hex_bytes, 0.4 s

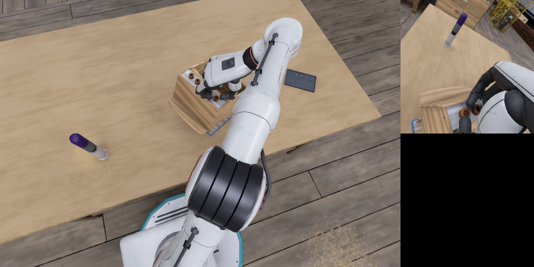R 73 641 379, -4 100 0, -100 -4 2, 11, tips 25 44 154, 25 90 157, 9 64 89, -15 61 79, -31 60 72. Base. Camera 838, 2 94 35, 100 -3 0

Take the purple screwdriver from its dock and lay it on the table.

80182058F800800800ED580180080D8007F67F48007DC8978057DF87880E7D286B800800800
